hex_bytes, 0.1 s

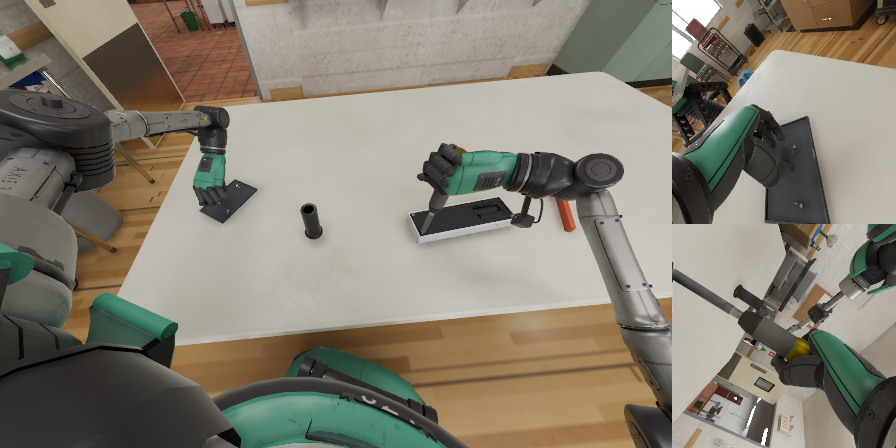R 155 288 350, -51 14 85, -86 3 -51, 0, tips 36 65 102, 20 36 71, 5 35 69, -9 32 63, -22 32 59. L -367 475 438, -1 100 -3, 24 4 97, 4, tips 18 -33 106, 18 -61 107, 6 -43 74, -10 -41 66, -22 -39 60. Base. Head 20 46. Camera 496, -4 81 58, 100 5 0

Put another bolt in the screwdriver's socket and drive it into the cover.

80B807801800800800FFF800800800800800800800800800800800800800800800800800800800800800F5E800800800800800800800800800800800800800800800800800800800800
